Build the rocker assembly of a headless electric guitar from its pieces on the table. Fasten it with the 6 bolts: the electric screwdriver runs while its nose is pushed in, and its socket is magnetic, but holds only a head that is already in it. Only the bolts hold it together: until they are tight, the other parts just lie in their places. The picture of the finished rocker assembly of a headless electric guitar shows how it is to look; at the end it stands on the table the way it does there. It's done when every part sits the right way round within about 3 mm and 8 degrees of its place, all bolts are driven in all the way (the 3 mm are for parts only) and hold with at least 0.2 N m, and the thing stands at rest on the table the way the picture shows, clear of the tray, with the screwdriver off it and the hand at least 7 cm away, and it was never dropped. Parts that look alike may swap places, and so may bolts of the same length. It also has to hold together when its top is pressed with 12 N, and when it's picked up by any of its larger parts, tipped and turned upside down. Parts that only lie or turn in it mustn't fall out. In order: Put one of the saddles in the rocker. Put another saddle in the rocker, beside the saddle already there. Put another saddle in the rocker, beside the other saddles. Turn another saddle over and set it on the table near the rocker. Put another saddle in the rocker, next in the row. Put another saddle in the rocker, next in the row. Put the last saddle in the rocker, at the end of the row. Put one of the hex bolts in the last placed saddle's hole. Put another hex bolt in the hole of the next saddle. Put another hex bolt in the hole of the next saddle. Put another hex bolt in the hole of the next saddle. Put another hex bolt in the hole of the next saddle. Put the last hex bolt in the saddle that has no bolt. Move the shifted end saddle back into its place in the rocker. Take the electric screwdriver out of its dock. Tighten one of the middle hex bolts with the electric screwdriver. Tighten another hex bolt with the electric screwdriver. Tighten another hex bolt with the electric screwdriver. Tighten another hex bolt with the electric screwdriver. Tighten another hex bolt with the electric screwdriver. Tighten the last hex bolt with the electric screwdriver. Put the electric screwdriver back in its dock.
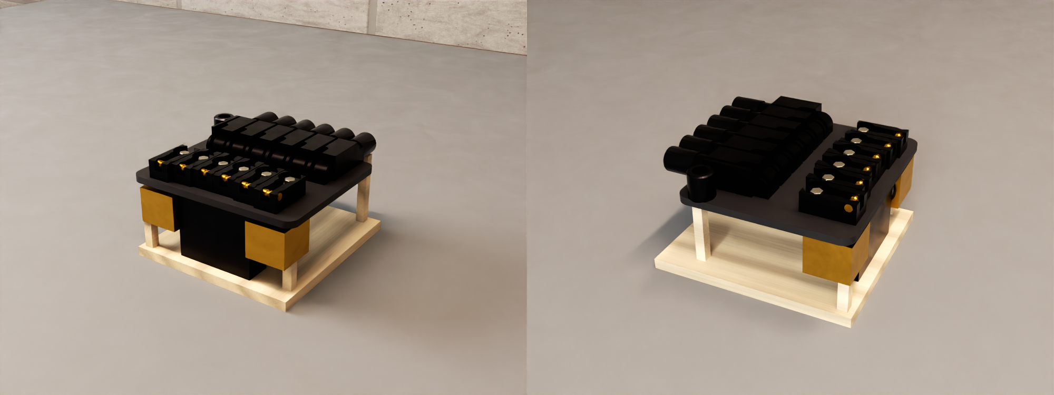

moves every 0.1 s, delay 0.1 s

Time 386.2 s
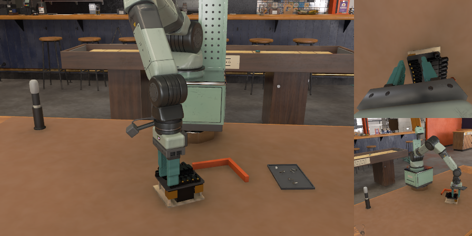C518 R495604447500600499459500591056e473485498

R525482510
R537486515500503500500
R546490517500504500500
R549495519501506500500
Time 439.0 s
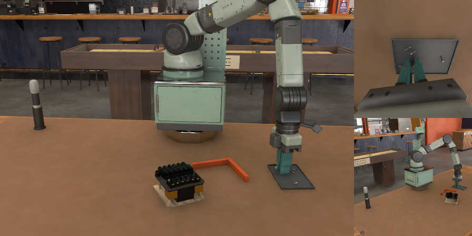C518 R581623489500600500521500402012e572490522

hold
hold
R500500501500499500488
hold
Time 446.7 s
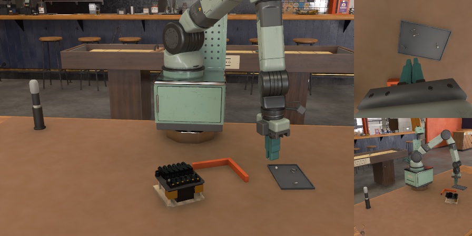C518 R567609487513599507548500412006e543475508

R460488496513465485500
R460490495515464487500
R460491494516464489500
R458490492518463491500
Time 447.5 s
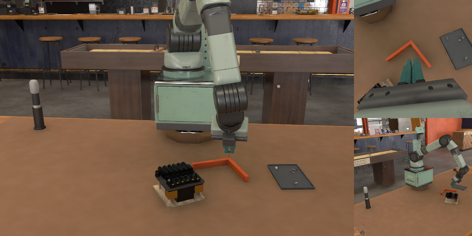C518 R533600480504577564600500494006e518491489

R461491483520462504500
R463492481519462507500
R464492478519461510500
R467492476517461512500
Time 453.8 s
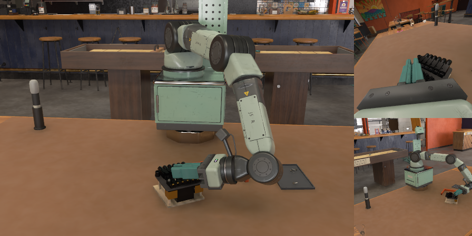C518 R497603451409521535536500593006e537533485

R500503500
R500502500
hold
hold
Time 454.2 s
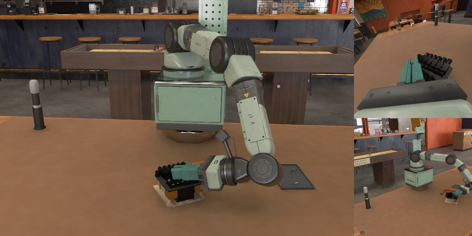C518 R497603451409520535536501593006e537533485

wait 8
R500501501
hold
R499501502
hold
hold
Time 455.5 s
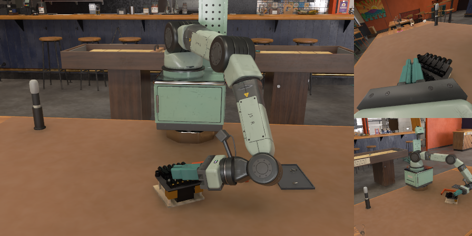C518 R497604451409521535536501593006e537533485

R500500500
hold
R500501499
hold
R500500499
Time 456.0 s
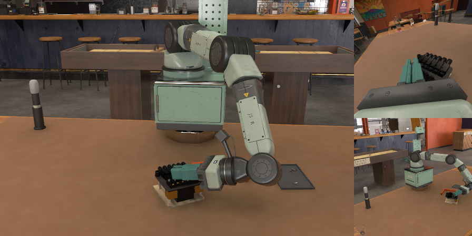C518 R497604451409521535536500593006e536533485

hold
R501500499
hold
R501501500
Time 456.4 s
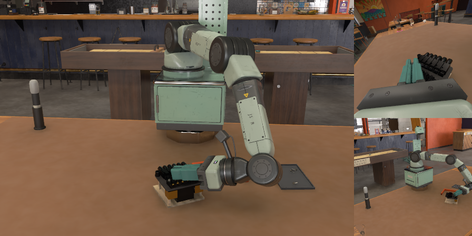C518 R497604451409521536536500593006e536533485

hold
hold
hold
hold
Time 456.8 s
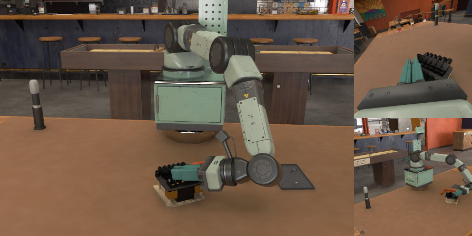C518 R497604451409521535536500593006e537533485

hold
Re509502503
hold
R500501500
hold
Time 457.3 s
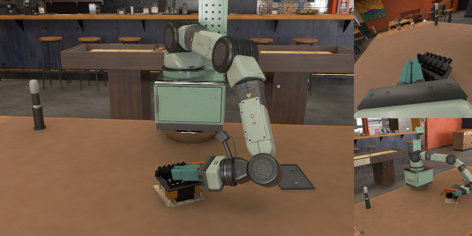C518 R497604451409521535536500593006e539534486

R499502500
hold
R500501500500500500515
hold
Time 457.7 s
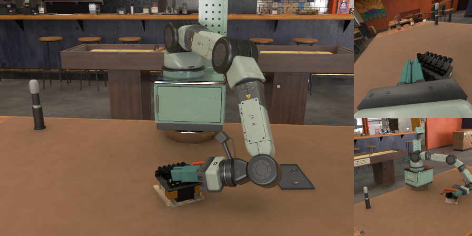C518 R497605451409521535536500593006e539534486

hold
hold
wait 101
R500499500500500500503
R500496500
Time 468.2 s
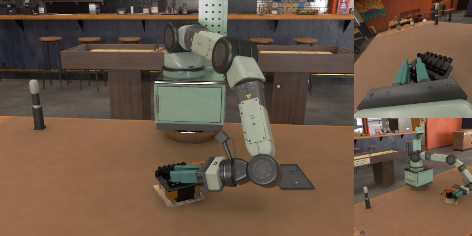C518 R497605451409521535536500593021e539534486

R500492500
R504487501
R509482502500499499500
R520483505499498496500
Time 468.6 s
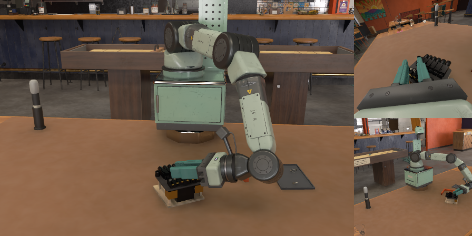C518 R498601451409521535536500593024e539531486

R531489507498496493500
R541496509496492488500
R547500511495488483500
R551503512494485477500
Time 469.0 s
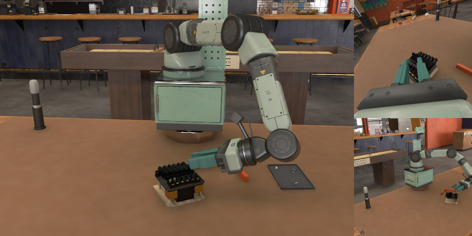C518 R514597455410537523525500597024e547514492

R550507512495484474500
R551509511496483472500
R550510511498483472500
R551509511500482471500
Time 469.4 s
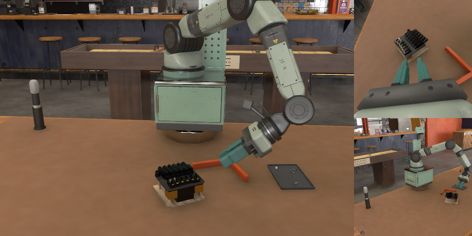C518 R534600460427569501501500600024e549494499

R551509511502482471500
R550509511504482471500
R551510511506482471500
R550512511507483472500
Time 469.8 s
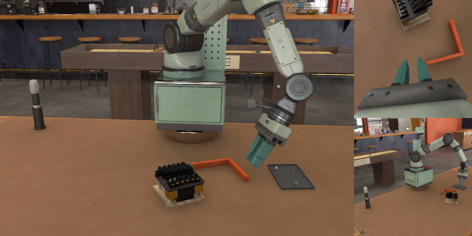C518 R553604464457590491479500598024e545485502

R551514511509483473500
R547516510508485478500
R544518509507489483500
R537521508505492488500
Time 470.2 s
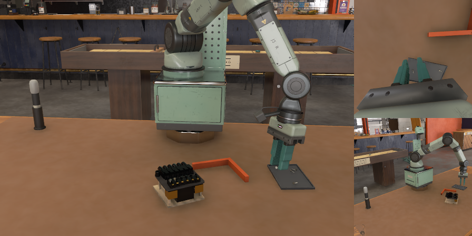C518 R575610469494600497456500590024e536487496

R525521505503496493500
R515518503502498497500
R508515502
R502510501
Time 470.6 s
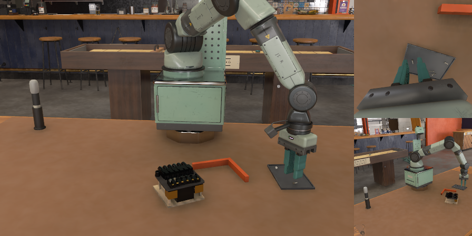C518 R583618471500600500452500588024e538494493

hold
hold
hold
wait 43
R501501500500500500488
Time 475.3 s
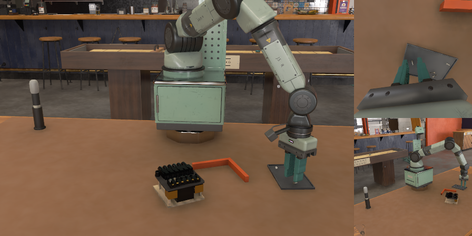C518 R583619471500600500452500588024e539495493

R502502499
R503504499
R502507499
R501509500
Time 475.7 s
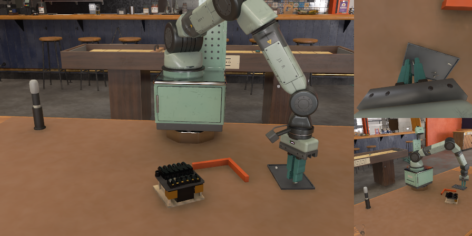C518 R584620471500600500452500588012e539496493

R500508500
R501505500
R500503500
R500502500
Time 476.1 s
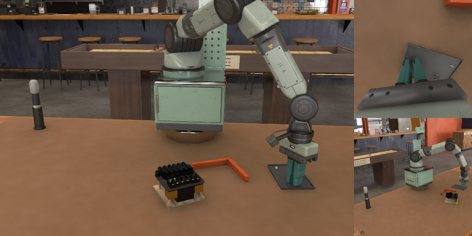C518 R584623471500600500452500588012e540498493

hold
R500501500500500500488
hold
hold
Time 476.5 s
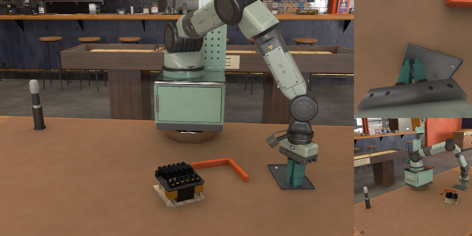C518 R584623471500600500452500588010e540499492

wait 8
R500499500
R500496500
R500494501
R500495504
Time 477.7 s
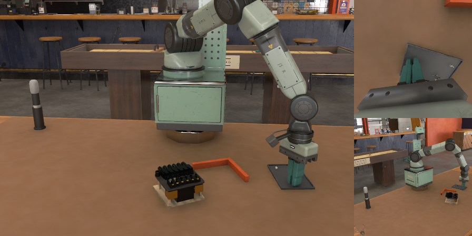C518 R584622471500600500452500588006e540498493

R500498506
R500502505
R500505502
R500505501
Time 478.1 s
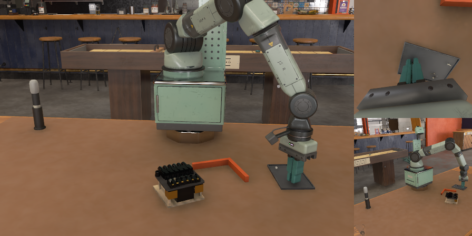C518 R584622473500600500452500588006e541497493

R500503500
hold
R500501500500500500515
R500500500500500500506
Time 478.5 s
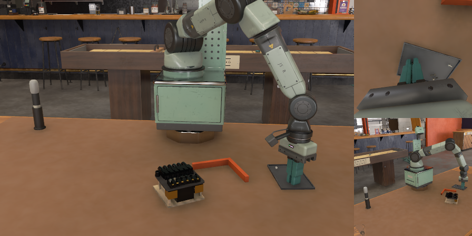C518 R584623473500600500452500588006e541498493

hold
hold
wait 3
R498500499
R496499498
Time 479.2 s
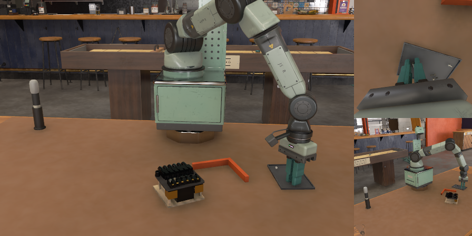C518 R584623473500600500452500588012e541498493

R494499497
R494500497
R496501498
R498501499
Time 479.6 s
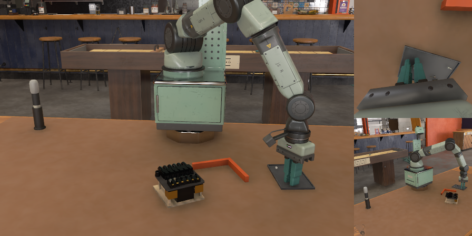C518 R581623472500600500452500588012e539498493

R499500499
R499500499500500500488
hold
hold
